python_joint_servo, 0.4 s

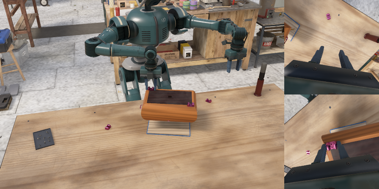R joints 95 47 -97 110 -88 85 -85, 432 -184 203, 0 0 -100, 54 84 0, 35. L joints 90 37 -77 69 85 -102 29, 570 261 272, 0 0 -100, 5 100 0, 50. Torso joints 399. Base. Camera 1642 -782 994, -78 35 -53, 42 91 -3
right.servo_j([1.665, 0.812, -1.699, 1.914, -1.528, 1.492, -1.480])
right.gripper.move(0.035)
left.servo_j([1.567, 0.641, -1.337, 1.205, 1.487, -1.784, 0.501])
left.gripper.move(0.050)
torso.move(0.399)
base.move(0.000, 0.000, 0.000)

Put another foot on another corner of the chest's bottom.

right.servo_j([1.666, 0.812, -1.698, 1.913, -1.527, 1.493, -1.480])
right.gripper.move(0.046)
left.servo_j([1.567, 0.640, -1.337, 1.204, 1.487, -1.785, 0.500])
